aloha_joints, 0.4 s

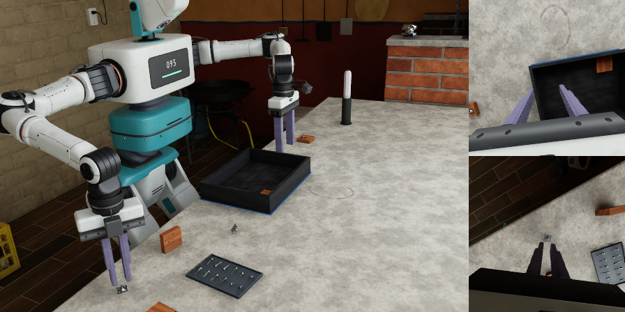R joints 103 81 -116 78 -85 78 -148, 411 -584 46, 0 0 -100, 58 81 0, 18. L joints 94 31 -94 95 -88 87 -118, 481 124 105, 2 0 -100, -3 -100 0, 66. Torso joints 296. Base. Camera 1050 -1151 637, -48 80 -38, 87 49 -5
[1.636, 0.542, -1.647, 1.655, -1.529, 1.514, -2.064, 0.52, 1.797, 1.408, -2.024, 1.356, -1.486, 1.354, -2.590, 0.14, 0.296, 0.000, 0.000, 0.000]

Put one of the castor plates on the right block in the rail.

[1.628, 0.812, -1.653, 1.783, -1.544, 1.524, -2.219, 0.56, 1.790, 1.406, -2.028, 1.357, -1.485, 1.342, -2.589, 0.14, 0.300, 0.000, 0.000, 0.000]
